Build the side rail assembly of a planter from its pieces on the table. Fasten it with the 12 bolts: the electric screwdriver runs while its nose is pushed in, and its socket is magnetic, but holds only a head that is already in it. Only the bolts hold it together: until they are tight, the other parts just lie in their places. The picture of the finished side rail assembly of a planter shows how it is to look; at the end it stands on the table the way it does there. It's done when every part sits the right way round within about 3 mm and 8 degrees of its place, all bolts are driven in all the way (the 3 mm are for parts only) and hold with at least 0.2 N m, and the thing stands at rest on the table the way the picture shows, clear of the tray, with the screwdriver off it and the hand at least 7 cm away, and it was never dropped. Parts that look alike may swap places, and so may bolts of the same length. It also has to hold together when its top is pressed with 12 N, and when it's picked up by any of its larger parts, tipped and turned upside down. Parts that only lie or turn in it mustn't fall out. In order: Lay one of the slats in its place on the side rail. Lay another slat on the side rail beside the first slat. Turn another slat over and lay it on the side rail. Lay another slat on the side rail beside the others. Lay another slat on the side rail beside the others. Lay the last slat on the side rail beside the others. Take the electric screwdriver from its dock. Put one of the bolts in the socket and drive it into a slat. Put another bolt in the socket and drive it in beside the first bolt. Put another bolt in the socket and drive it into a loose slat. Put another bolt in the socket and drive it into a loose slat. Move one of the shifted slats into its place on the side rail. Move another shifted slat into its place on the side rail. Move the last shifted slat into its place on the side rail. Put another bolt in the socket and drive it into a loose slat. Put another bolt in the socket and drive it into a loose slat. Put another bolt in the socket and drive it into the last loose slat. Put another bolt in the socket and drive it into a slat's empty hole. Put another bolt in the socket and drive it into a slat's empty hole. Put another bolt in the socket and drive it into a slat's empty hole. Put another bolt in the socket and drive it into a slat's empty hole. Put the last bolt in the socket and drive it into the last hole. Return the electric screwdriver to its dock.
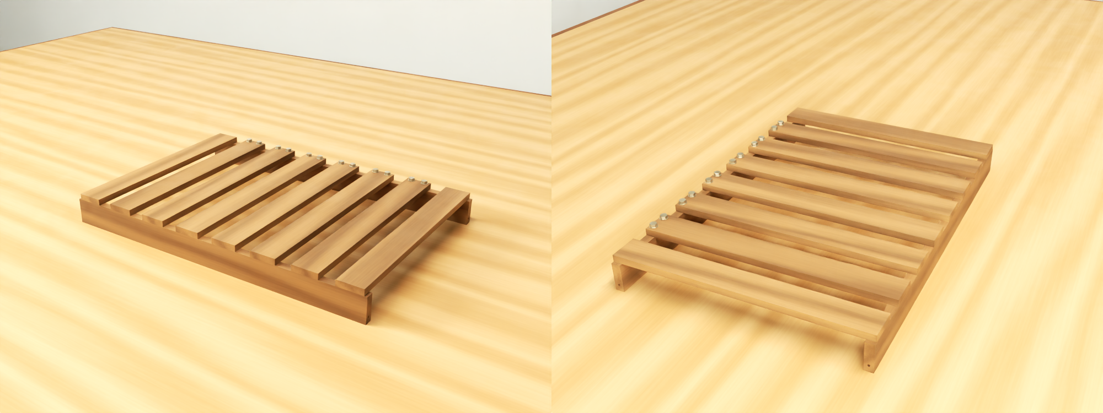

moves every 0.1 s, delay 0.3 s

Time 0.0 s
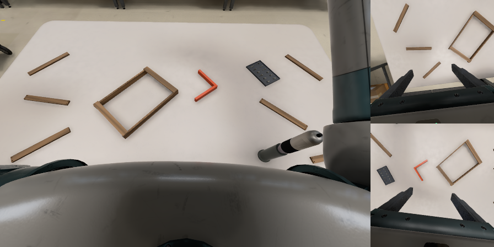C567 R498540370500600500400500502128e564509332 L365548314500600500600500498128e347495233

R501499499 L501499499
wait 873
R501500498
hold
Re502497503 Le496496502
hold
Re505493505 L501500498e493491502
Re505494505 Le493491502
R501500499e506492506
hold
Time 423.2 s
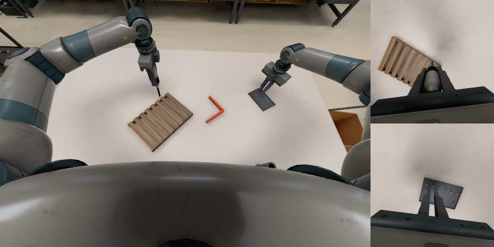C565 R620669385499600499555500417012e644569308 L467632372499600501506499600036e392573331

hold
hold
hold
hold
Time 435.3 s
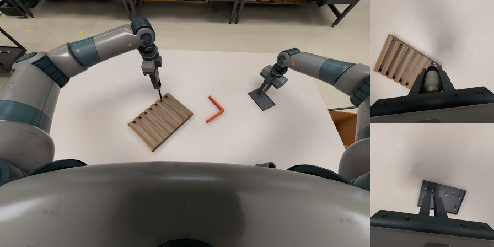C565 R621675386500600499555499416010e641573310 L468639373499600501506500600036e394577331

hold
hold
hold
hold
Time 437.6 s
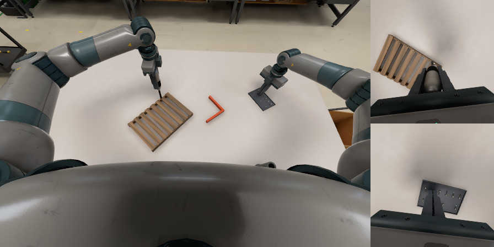C565 R621675386500600500555500416002e642576308 L468639373499600501506499600036e393577331

R462474499501481509500
R444483499503472513500
R434490499504467516500 L499504499
R430494498506465517500
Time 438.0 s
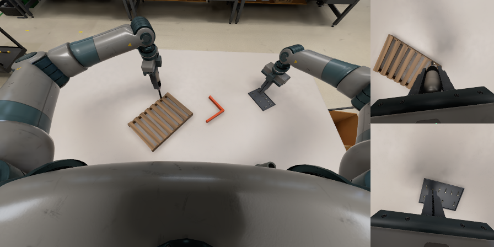C565 R619668386498600500558501418002e644573307 L468639373499600501506499600036e393577331

R429495497508464517500
R429497497510465517500 L499504498
R428499496511465517500
R427499497513466517500
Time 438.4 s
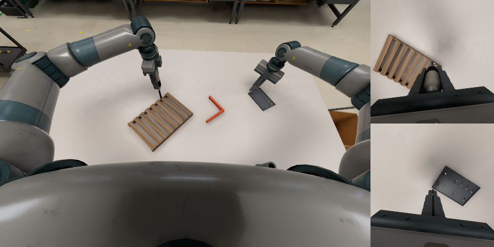C565 R602664386484599501579513439002e643575308 L468639373499600501506499600036e394577331

R425499497514466517500
R424498498516467517500
R424498497518468517500e481522509
R424498497519469516500
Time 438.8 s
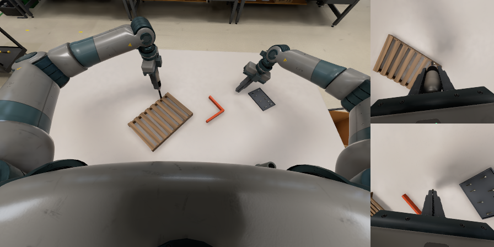C565 R576664384464593502591536480002e639581309 L468639373499600501506499600036e393577331

R425498496521470516500
R426497496522471516500
R429496496524471516500
R430495496525473517500
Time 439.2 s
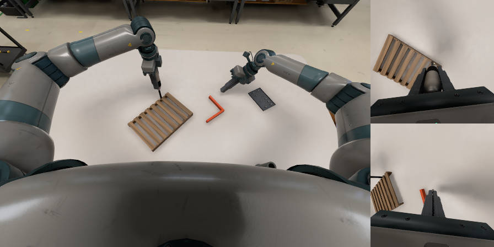C565 R553663383447585502583551520002e633588311 L468639373499600501506499600036e394577331

R430495496526474516500
R429494496527475516500
R429494497529476516500
R429495497530478516500
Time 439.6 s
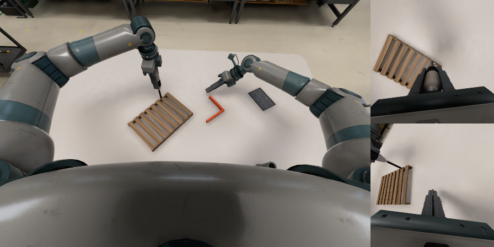C565 R531662382432573504562554557002e625597312 L468638373499600501506499600036e394576331

R428496498531479516500
R428497498531481516500
R430498499531483515500
R434501499530485514500
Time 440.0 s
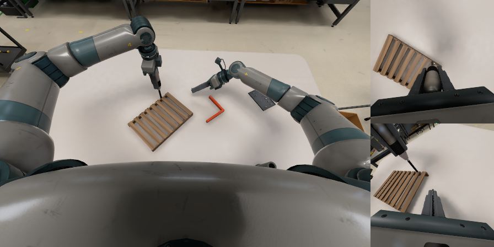C565 R512661381421561504538543582002e617605312 L468638373499600501506499600036e394576331

R438503499528488513500
R449507499522491510500
R464511498
R479512499
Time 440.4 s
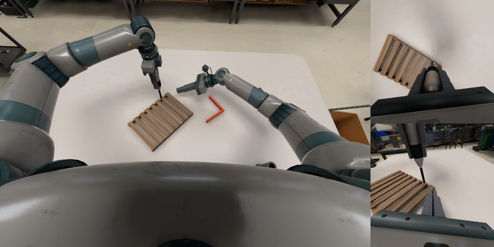C565 R487661380410543505512514598002e598618311 L468638373499600501506499600036e394576331

R490509499
R496505499
hold
hold
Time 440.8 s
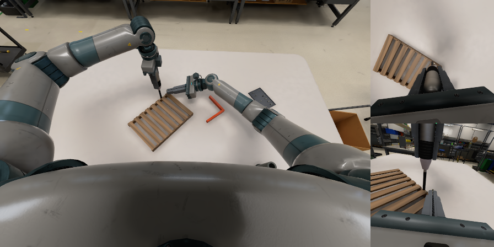C565 R473662375407536506506500600002e585620304 L465635368500600501506499600036e391573327

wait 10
L500502498
L500501498
L500498499
L500496499
L500493499
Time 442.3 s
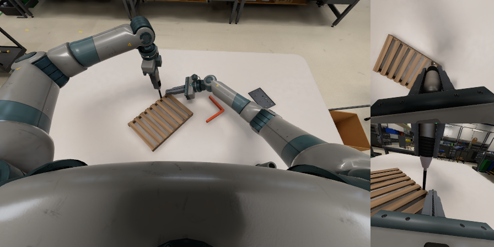C565 R475665380407536505505500600002e588623310 L468638373500600501506499600036e394576331

L500488500
L500473500
L500455499
R501499499 L498442498e499467509
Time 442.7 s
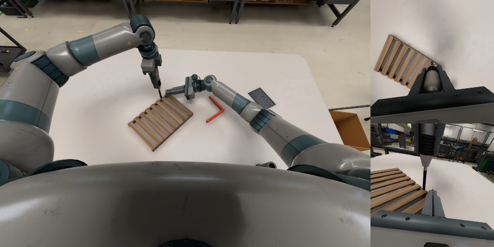C565 R475665380407536505505500600002e588623310 L468637373499600501506499600036e394576331

R499496499 L493439497e492456507
R493491498500500501500 L478445497
R484486496500500503500 L462457496
R469483491501500507500 L447474494
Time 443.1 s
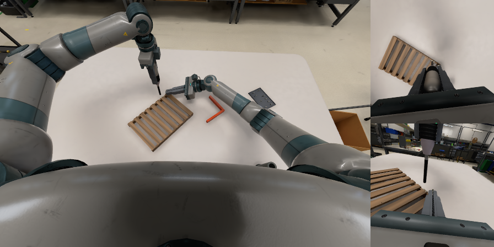C565 R475665380407536505505500600002e588623310 L468627373499600501506499600036e393571333

R456483486501500509500 L438487492
R447485483501500511500 L434496492e455493465
R445485483501501512500e457513490 L434500492
R444485483501500512500 L438503493
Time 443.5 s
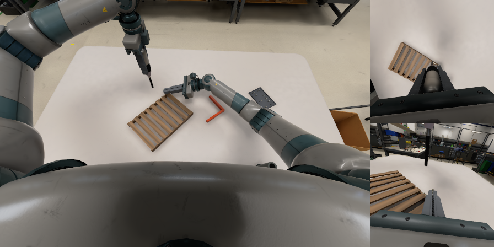C565 R469661379406532505505500600002e584624309 L456612372499600501506499600036e381558327

R444486484501501512500 L447505494
R443485485501500511500 L466505496
R445486485500500510500
R451488486501500509500
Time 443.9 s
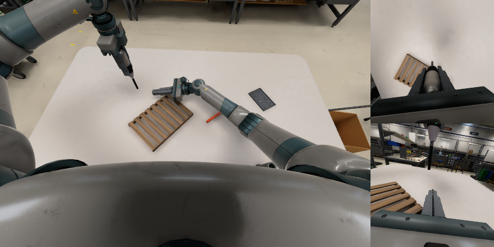C565 R452655369403522506506500600002e572625302 L435610365500600501506499600036e368556314

R460490488500501508500
R473493493501501506500
R485495496
R494497499
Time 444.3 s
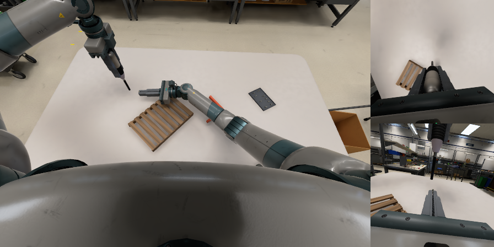C565 R433651365401510506506500600002e554628298 L427612365499600500506500600036e364555309

hold
R500498499
hold
hold
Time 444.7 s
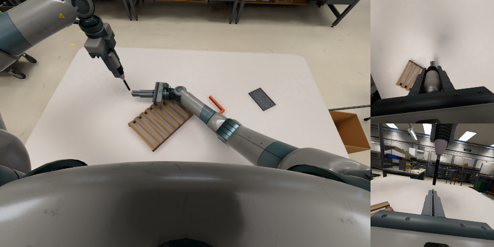C565 R427650364400506507507499600002e550628297 L427612364499600500506500600036e364555309

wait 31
L502499498
L505502497
L507505497
L506505497
L504505498
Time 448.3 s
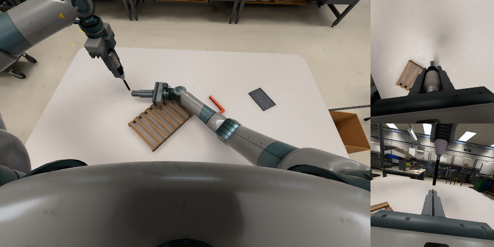C565 R427649364400506507507499600002e550628297 L427612364499600500506500600036e364556309

L502504499
L502504499
L502504499
L502505499
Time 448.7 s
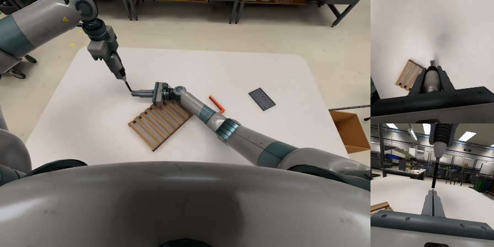C565 R427649364400506507507499600002e550628297 L428614364499600500506500600036e364557309

R501497499 L501506498
L501507498
R501495499500500501507
hold
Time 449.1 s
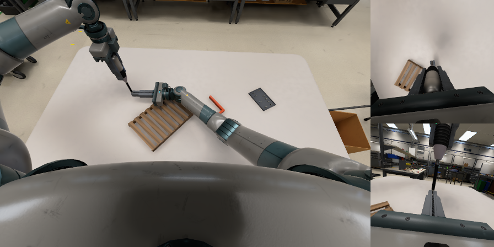C565 R427650364400506507507499600003e550628297 L428616364499600500506500600036e364558309

hold
hold
L501500498
L501498498
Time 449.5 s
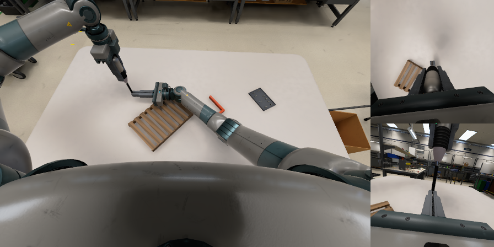C565 R427650364400507507507500600003e550628297 L428617364499600501506499600036e364558309

L501497498
L501497498
hold
hold
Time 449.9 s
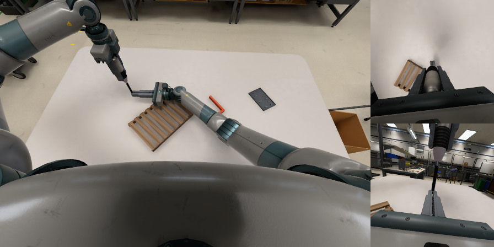C565 R427650364400507507507500600003e550628297 L428617364499600501506499600036e364558309

L501499499
hold
hold
hold
Le504515501
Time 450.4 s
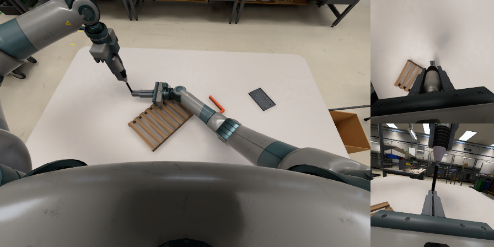C565 R427650364400506507507500600003e550628297 L428616364499600501506499600036e364558309

hold
hold
hold
hold
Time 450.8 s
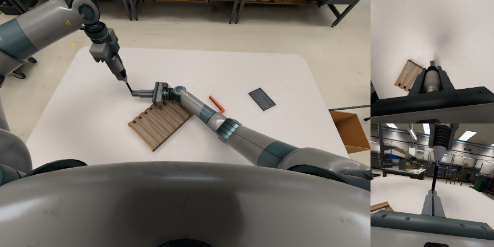C565 R427649364400506507507500600003e550628297 L428616364499600501506499600036e364558309

hold
hold
hold
hold
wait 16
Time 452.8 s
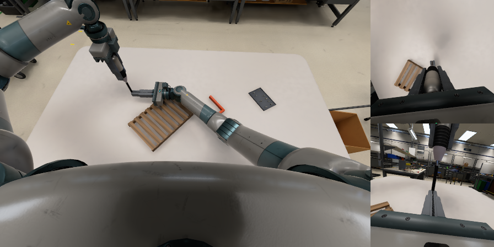C565 R427649364400506507507500600003e550628297 L428616364499600501506499600036e365561309

hold
R501498499500500501515
R501498499500500501513
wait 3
R501499498
hold
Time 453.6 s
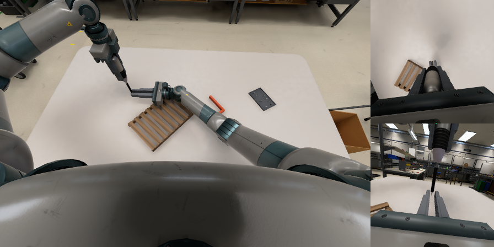C565 R427649364400505507507500600016e550628297 L428616364499600500506500600036e365561309

R505498498
R511497498
R523495499
R534494499499500499500 L502497498
R546495500493500496500 L507497498
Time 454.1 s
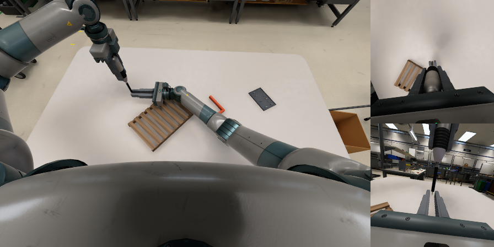C565 R427649364400505507507500600016e550628297 L428616364499600500506500600036e365561309

R554497500486501493500 L514498498
R561499502478502490500 L529498498
R565502502474503488497 L541498497
R568503503471505486500 L551497496
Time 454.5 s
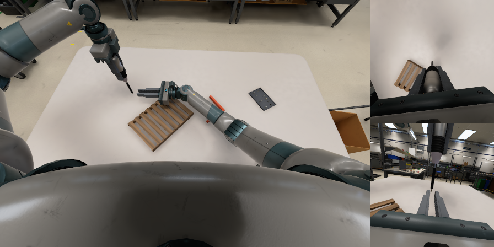C565 R440648364401509507507505600016e564629297 L430616364499600501506500600036e366561310

R570504502470506485497 L555497496e534499530
R571505503470508485500 L556502496e535495530
R571507503470509485500 L554508496
R572508502470511485500 L543515496
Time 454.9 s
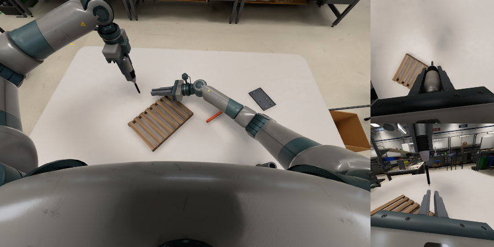C565 R460649365403525507515533593010e587621303 L443616363499600500506500600036e373563317

R572508501471512485500 L530520497
R572506501472513485500 L517523499
R572505502472514485500 L508524500
R572504504473515484500 L503520500
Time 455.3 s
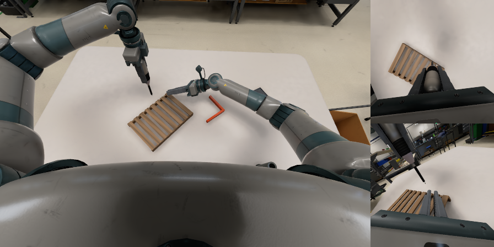C565 R485654371410542506531557576010e609611312 L460623367499600500506500600036e385566328

R573505504474517484500 L501514500500500500500
R572505505475518484500
R572505505475519484500 L500502499
R570504505476520484500
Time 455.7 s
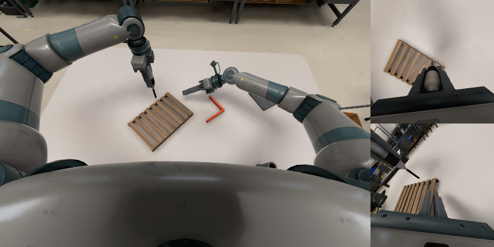C565 R504655372418556505549568554010e620602312 L462630368499600500506500600036e387569329

R570504505477521484500
R570505504479522484500
R571504503480523484500 L500498499
R572505502481524484500
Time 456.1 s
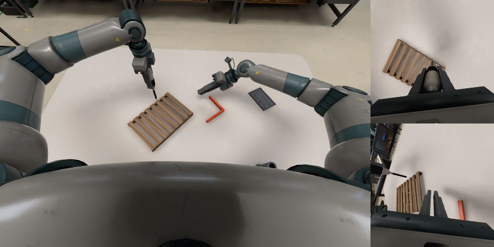C565 R529658375431572503572567519010e632588312 L462632368499600500506500600036e387571328

R574504502482525484500
R574505502483526483500
R573504503484526483500
R573503503485527483500e510478498
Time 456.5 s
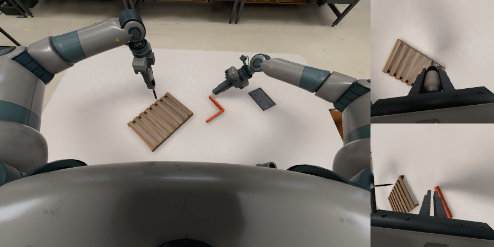C565 R552659376445584503583555486010e639579309 L462632368499600500506500600036e387571328

R572503502487527483500
R573502502488528483500
R573503502490529483500
R573503504491529483500
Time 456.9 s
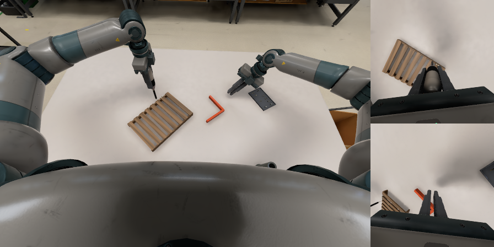C565 R572661378459591502582537457010e643574308 L462632368499600500506500600036e387571329

R573504505492529483500
R572504504494529483500
R572504502495528484500
R565508500497526485500e500495501
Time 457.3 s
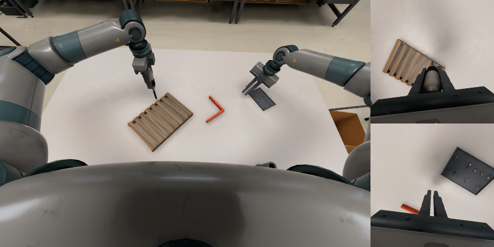C565 R595663380477597501570517430010e646569306 L462632368499600500506500600036e387571328

R554511500498523487500
R534513500499516490500
R517513500
R506508500
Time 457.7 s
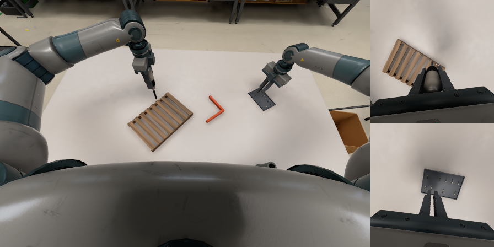C565 R619666381495600500544502410010e647567304 L462632368499600500506500600036e387570328

hold
hold
hold
hold
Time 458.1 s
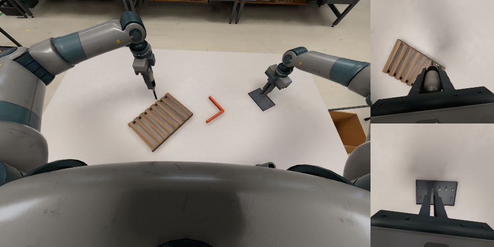C565 R623670382500600499537499407010e646568305 L462633368499600500506500600036e387571328

hold
R499499499
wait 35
L502500500
L505503500
L505506500
L503507500
